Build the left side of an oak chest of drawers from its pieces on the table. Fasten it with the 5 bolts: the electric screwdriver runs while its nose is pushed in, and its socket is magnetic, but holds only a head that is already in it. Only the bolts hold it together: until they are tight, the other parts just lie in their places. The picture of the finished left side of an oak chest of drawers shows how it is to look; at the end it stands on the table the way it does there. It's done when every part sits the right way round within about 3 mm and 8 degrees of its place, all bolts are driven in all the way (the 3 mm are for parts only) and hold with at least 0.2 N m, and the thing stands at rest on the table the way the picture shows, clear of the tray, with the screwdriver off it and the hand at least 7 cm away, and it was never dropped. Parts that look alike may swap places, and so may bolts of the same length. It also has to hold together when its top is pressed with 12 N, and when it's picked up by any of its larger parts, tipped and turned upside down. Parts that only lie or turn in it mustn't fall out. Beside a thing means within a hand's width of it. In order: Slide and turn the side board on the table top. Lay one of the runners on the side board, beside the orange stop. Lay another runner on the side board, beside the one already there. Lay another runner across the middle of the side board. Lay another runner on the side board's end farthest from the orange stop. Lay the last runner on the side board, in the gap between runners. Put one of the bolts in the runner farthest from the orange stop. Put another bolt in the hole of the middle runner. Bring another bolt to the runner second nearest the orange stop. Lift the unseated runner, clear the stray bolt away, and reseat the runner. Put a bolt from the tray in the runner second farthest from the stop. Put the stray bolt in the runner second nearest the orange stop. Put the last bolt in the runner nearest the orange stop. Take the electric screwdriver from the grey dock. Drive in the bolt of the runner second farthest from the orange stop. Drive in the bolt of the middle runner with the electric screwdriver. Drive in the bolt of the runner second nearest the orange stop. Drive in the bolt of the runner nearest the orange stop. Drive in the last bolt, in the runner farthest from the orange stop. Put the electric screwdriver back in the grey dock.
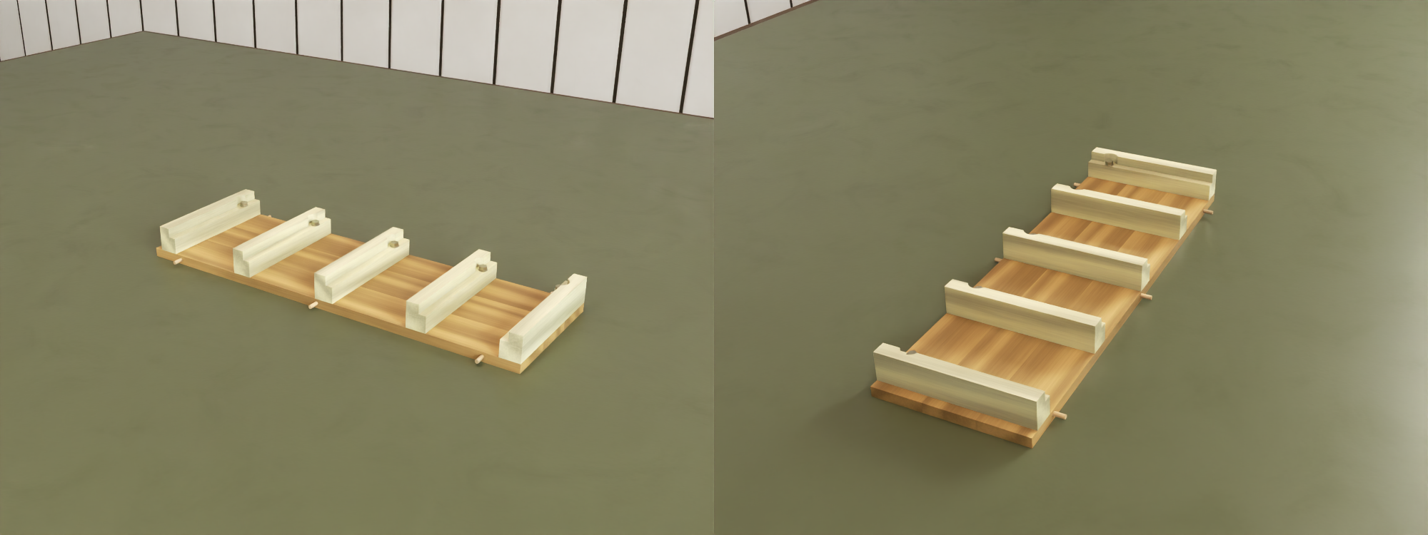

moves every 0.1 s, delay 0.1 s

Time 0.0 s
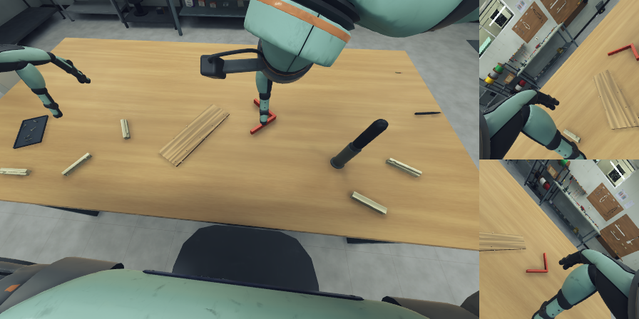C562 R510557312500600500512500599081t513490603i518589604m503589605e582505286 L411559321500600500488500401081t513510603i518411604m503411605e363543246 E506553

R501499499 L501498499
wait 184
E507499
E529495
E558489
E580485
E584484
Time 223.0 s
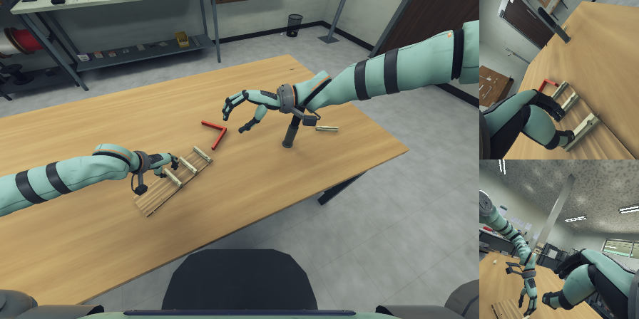C556 R496571326432568474427438528036t512515605i518563606m503564605e588515294 L438626324492599506436499423029t513481604i518440605m504440605e370565259 E500548

R497491515502514504500e518519498
R501487518501518503500e522522495
R508487521500521501500e526526492
R517488522498523499500e529528488 Le502500500
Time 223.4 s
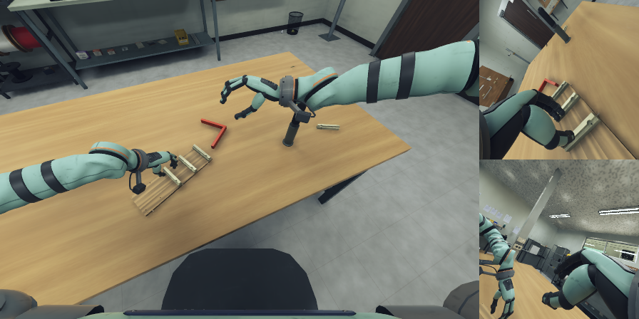C556 R495564332425566492438435543036t512515605i518563606m503564605e596519291 L438623322492599506436499423029t513481604i518440605m504440605e369562258 E500548

R527488521496523496500
R537489515495522492500e530524479
R546497507493520488500e531528476
R553498500493517485500e529519471
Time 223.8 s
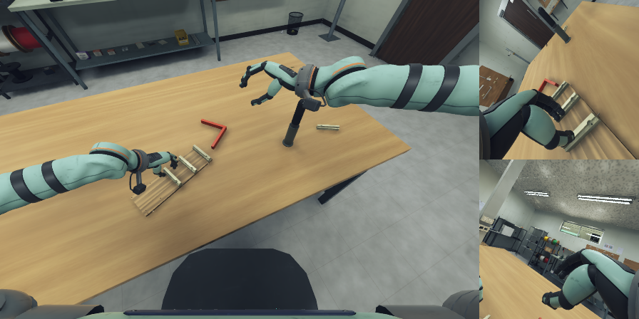C556 R512562343435575513452446569036t512515605i518563606m503564605e613535281 L438625324492599506436500423029t513481604i518440605m504440605e369564260 E500548

R555503490492513482500e526516470
R555501482492510479500e523508468
R553503473492506478500e519506470
R550500468493503478500e516500471
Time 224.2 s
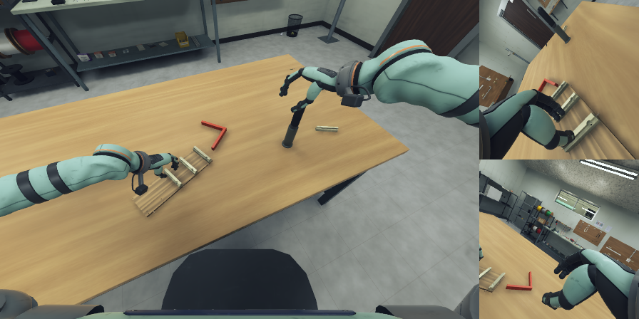C556 R534565337458590512453467582036t512514605i518563606m503564605e621541270 L438626324492599506436499423029t513481604i518440605m504440605e370566260 E500548

R544502468493500478500e512500476
R537498471494499479500e508496480
R530497474495498482500e506496484 Le503500499
R523497479496498486500e504498489
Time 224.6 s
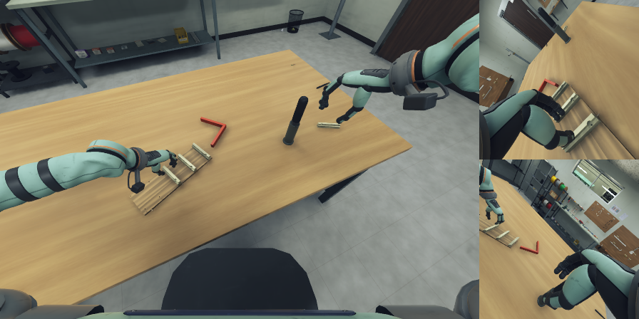C556 R554563321488599503447491584036t512514605i518563606m503564605e627536255 L438623322492600506436499423029t513481604i518440605m504440605e369562259 E500548

R515497485497498490500
R507501492
R502498498
hold
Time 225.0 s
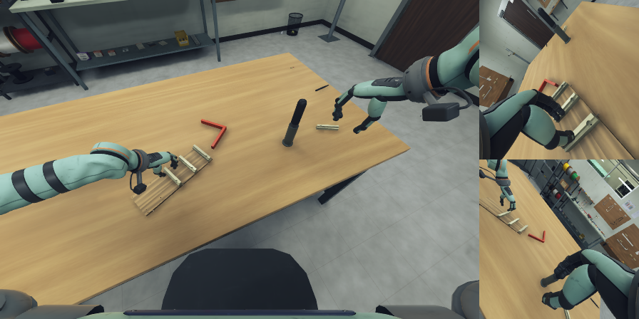C556 R560565317500600500444500583036t512514605i518563606m503564605e629536252 L438625324492599506436499423029t513481604i518440605m504440605e369564260 E500548

hold
hold
hold
hold
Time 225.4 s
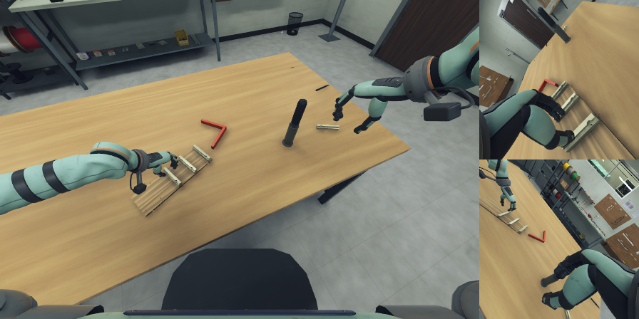C556 R560565317500600499444500583036t512514605i518563606m503564605e629536252 L438625323492599506436499423029t513481604i518440605m504440605e369564259 E500548

hold
hold
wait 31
B501496506
B503488520
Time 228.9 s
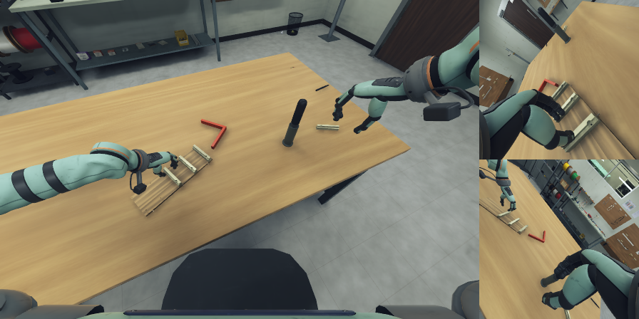C556 R560565317500600499444500583036t512514605i518563606m503564605e629536252 L438625323492599506436499423029t513481604i518440605m504440605e369564260 E500548

B505478536
R505500500500500500500 B508470549
B510464559
B511460565
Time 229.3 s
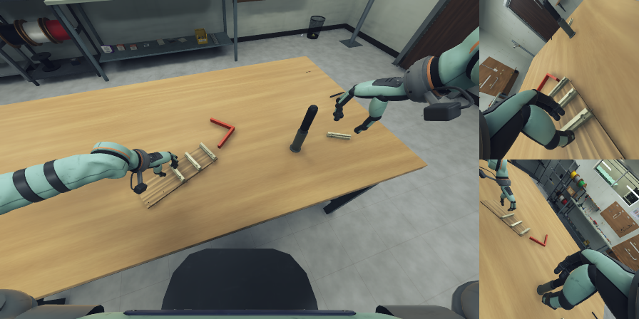C556 R560564317500600500444500583036t512514605i518563606m503564605e628536249 L438625324492599506436500423029t513481604i518440605m504440605e369564263 E500548

R500499500 B511459567
B511461565
B510465559
B508471548
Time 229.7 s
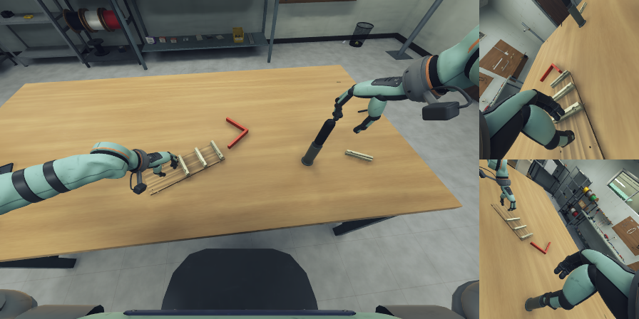C556 R559565317500600499444500583036t512514605i518563606m503564605e627536249 L438624324492599506436499423029t513481604i518440605m504440605e368564262 E500548

B505479534
B502488519
hold
hold
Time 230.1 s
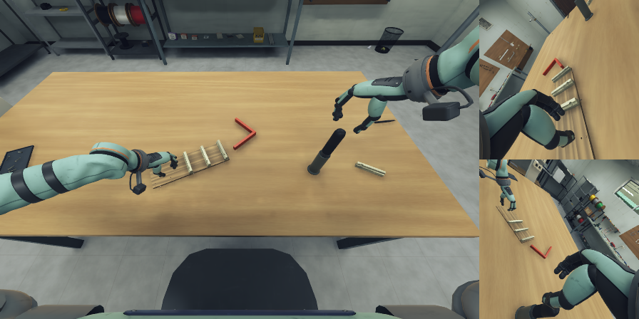C556 R559565317500600499444500583036t512514605i518563606m503564605e627536252 L437624323491599506436499423029t513481604i518440605m504440605e368564259 E500548

hold
hold
hold
hold
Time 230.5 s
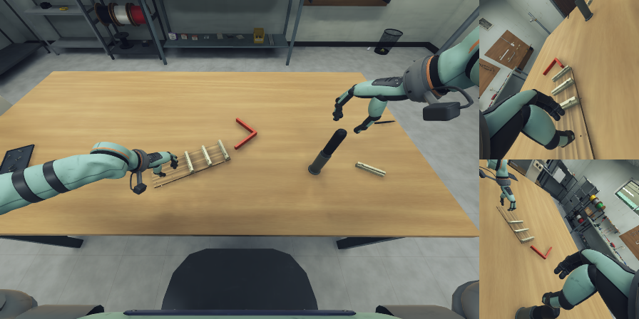C556 R560565317500600500444500583036t512514605i518563606m503564605e629536252 L438625324492599506436499423029t513481604i518440605m504440605e370564259 E500548

hold
hold
hold
hold
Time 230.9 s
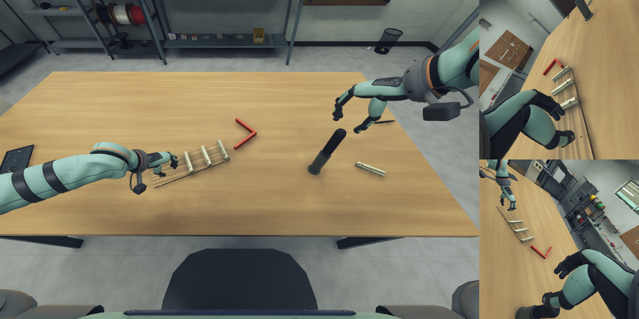C556 R560565317500600500444500583036t512514605i518563606m503564605e628536252 L438625323492599506436499423029t513481604i518440605m504440605e369564259 E500548

hold
E493500
E470500
E439500
E411500
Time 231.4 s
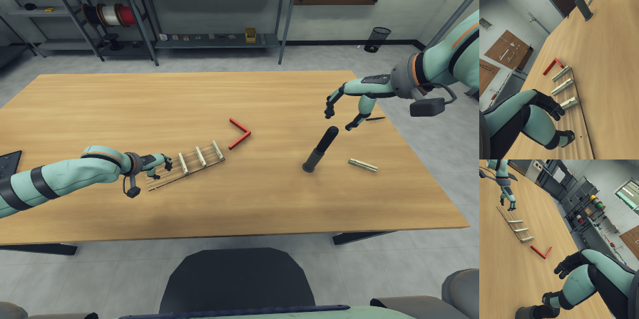C556 R550565323500600500435500576036t512514605i518563606m503564605e625536266 L428625316491599505445499416029t513481604i518440605m504440605e367564245 E494548

E398500
E405500
E432500
hold
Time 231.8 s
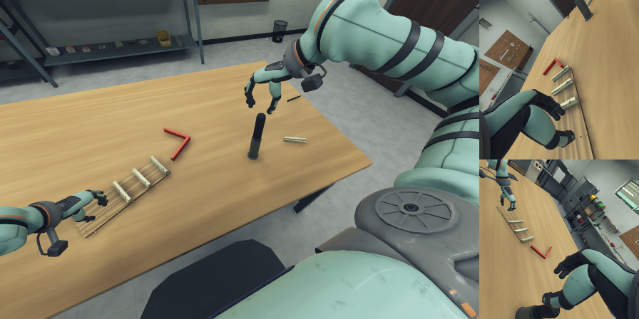C555 R512565336500600500412500548036t512514605i518563606m503564605e603536310 L401625285490599501479499402029t513481604i518440605m504440605e370565197 E472548

hold
hold
hold
hold
hold
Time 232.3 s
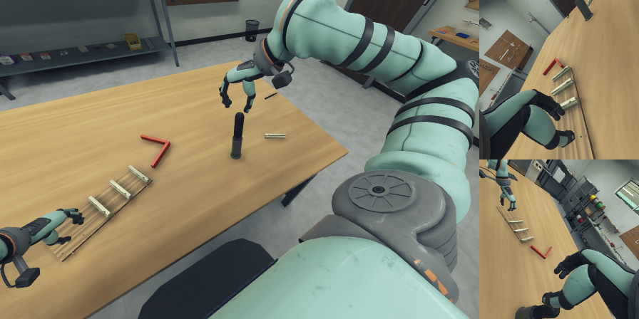C555 R503565337500600500408500540036t512514605i518563606m503564605e596536319 L397625277490599501488499401029t513481604i518440605m504440605e374565186 E467548

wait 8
R503501501500501500500 L500497499
R506505504500503500500 L500494499
R512510508500507500500 L501489499
R518515514500510500500 L501485498500499499500
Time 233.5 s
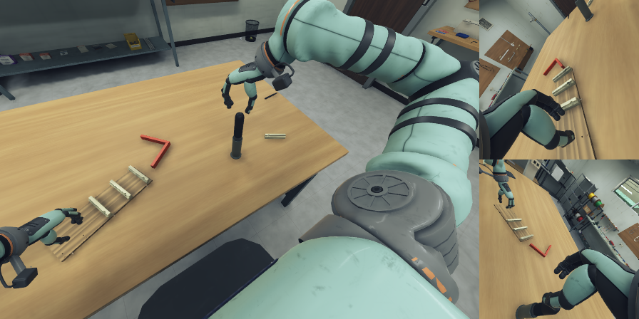C555 R505567338500600499410501543036t512514605i518563606m503564605e597536318 L397624277490599501488499401029t513481604i518440605m504440605e373564186 E467548

R525521518500513500500 L501480498500499498500
R530526521501515500500 L502477498
R531528523501516500500 L502475498500499499500
R531528524500517500500 L501476498500499498500
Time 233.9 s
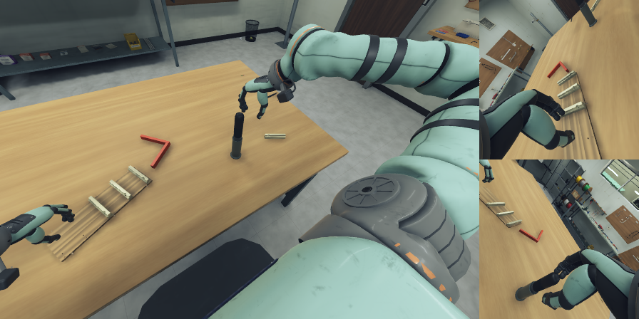C554 R518580348500600499423500564036t512514605i518563606m503564605e604527307 L397614276492600500489500401029t513481604i518440605m504440605e372557185 E467548

R531528525500517499500 L501476499500499498500
R530528525501516499500 L501475498500499498500
R530528524501516500500 L501475497
R530528524501517500500 L501475497500500498500
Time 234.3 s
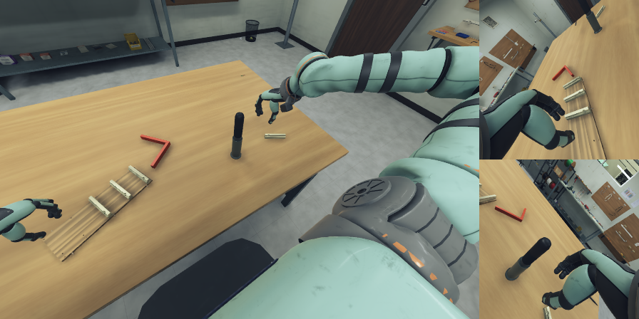C555 R530591358500600499439501579036t512514605i518563606m503564605e605524305 L398605276494600500490500400029t513481604i518440605m504440605e372551184 E467548

R530528524501517500500 L500476497500499498500
R531528523501517500500 L500477497500499498500
R531528523501517499500 L500477497500499498500
R530528523500517499500 L500476498
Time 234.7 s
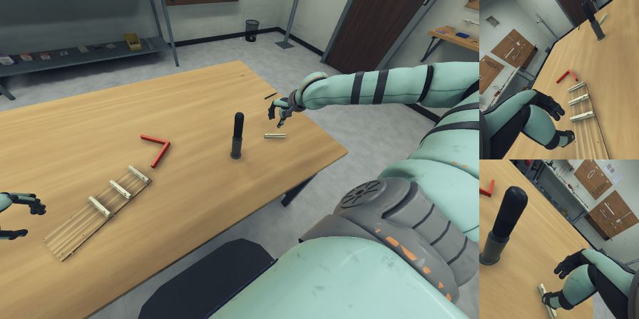C555 R545606370500600499464501593036t512514605i518563606m503564605e606530306 L398593275497600500492500400029t513481604i518440605m504440605e373542182 E467548

R529528522500516500500 L501477498500499498500
R528529521501515500500 L501479498
R523528517501513499500 L500482498500500499500
R518526513501510499500 L500487498500500499500
